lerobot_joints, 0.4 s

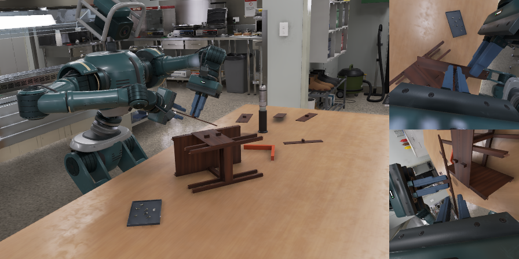R joints 95 68 -95 112 -38 45 37, 439 -130 255, 12 88 -46, -18 -44 -88, 17. L joints 99 4 -86 64 -62 80 -25, 486 -109 253, -17 -44 -88, -98 -4 21, 7. Torso joints 329. Base. Camera 1186 -1207 595, -52 80 -29, 85 53 -5
{"right_j1.pos": 95.2, "right_j2.pos": 67.8, "right_j3.pos": -95.0, "right_j4.pos": 112.3, "right_j5.pos": -37.9, "right_j6.pos": 44.7, "right_j7.pos": 36.6, "right_grip.pos": 16, "left_j1.pos": 98.7, "left_j2.pos": 4.1, "left_j3.pos": -85.9, "left_j4.pos": 63.7, "left_j5.pos": -61.9, "left_j6.pos": 80.2, "left_j7.pos": -25.4, "left_grip.pos": 6, "t1.pos": 329.1, "forward.pos": 0.0, "left.pos": 0.0, "turn_left.pos": 0.0}

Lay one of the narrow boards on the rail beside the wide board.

{"right_j1.pos": 96.4, "right_j2.pos": 75.0, "right_j3.pos": -92.7, "right_j4.pos": 113.5, "right_j5.pos": -35.7, "right_j6.pos": 51.5, "right_j7.pos": 35.2, "right_grip.pos": 16, "left_j1.pos": 101.3, "left_j2.pos": 1.6, "left_j3.pos": -87.1, "left_j4.pos": 61.3, "left_j5.pos": -64.8, "left_j6.pos": 84.8, "left_j7.pos": -34.2, "left_grip.pos": 0, "t1.pos": 329.0, "forward.pos": -0.1, "left.pos": 0.0, "turn_left.pos": 0.0}
